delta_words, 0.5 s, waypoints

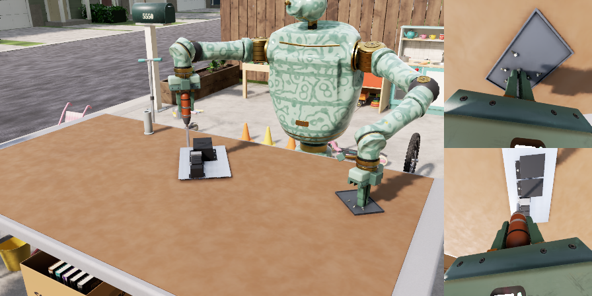R -146 425 1476, 0 100 -1, 98 0 21, 35. L 424 646 1135, 0 100 1, 81 0 58, 6. Base. Camera 662, -1 37 93, 100 3 0

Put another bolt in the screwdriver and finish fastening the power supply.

R up 1 close 35 L right 0 tipaway 0 close 4
